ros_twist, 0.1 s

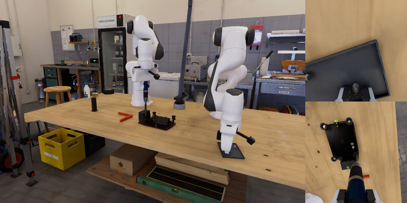R 475 -57 1020, 0 1 -100, 97 -26 0, 29. L 606 465 780, 0 0 -100, 100 0 0, 17. Camera 1516 540 1229, -86 -45 -25, -47 88 0

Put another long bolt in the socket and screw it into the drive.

right_twist: {linear: {x: -0.010, y: -0.002, z: -0.020}, angular: {x: 0.00, y: 0.00, z: 0.00}}
right_gripper: {position: 0.000}
left_twist: {linear: {x: -0.005, y: -0.023, z: -0.001}, angular: {x: 0.00, y: 0.00, z: 0.00}}
left_gripper: {position: 0.017}
